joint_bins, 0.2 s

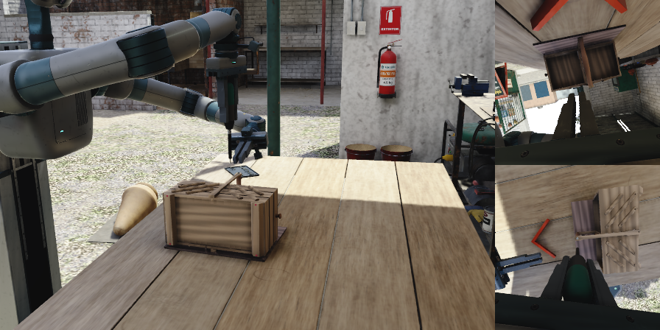R joints 103 7 -83 86 -78 99 -80, 581 64 1085, 1 1 -100, -34 -94 -1, 32. L joints 52 60 -66 93 -27 58 -98, 570 203 927, -1 -98 -20, 100 -2 8, 7. Torso joints 667. Base. Camera 962 -1292 1329, -23 94 -26, 97 23 -2

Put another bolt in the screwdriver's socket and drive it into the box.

127 146 129 142 128 130 123 45 136 142 127 128 104 140 122 17 128 128 128 128
